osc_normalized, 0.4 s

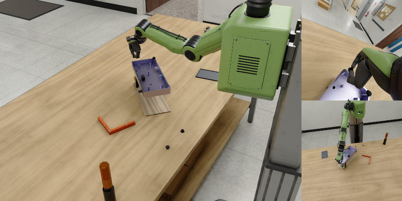R 660 -441 166, -1 0 -100, 75 -66 0, 3, tips 17 33 106, 18 58 109, 7 45 66, -10 42 59. Base. Camera -17 878 937, 34 -74 -58, -92 -39 -4

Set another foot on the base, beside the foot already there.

[0.033, 0.019, -0.078, 0.006, -0.006, 0.033, 1.00, 0.000, 0.000, 0.000, 0.000, 0.000, 0.000, 0.000, 0.000, 0.000, 0.000, 0.000, 0.000, 0.000, 0.000, 0.000]
